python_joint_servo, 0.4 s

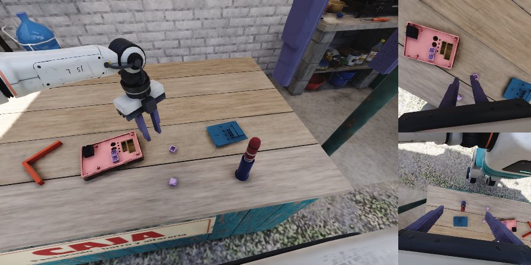R joints 136 49 -85 108 -46 115 -109, 303 -217 449, 1 0 -100, 1 100 0, 128. L joints 95 14 -103 72 -82 80 94, 536 67 123, 0 0 -100, 62 -78 0, 34. Torso joints 345. Base. Camera 146 -15 551, 64 -13 -76, -20 -98 0
right.servo_j([2.370, 0.856, -1.482, 1.884, -0.801, 2.012, -1.904])
right.gripper.move(0.128)
left.servo_j([1.655, 0.253, -1.804, 1.251, -1.425, 1.393, 1.644])
left.gripper.move(0.034)
torso.move(0.345)
base.move(0.000, 0.000, 0.000)

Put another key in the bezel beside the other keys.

left.servo_j([1.604, 0.158, -1.823, 1.173, -1.442, 1.353, 1.835])
left.gripper.move(0.038)
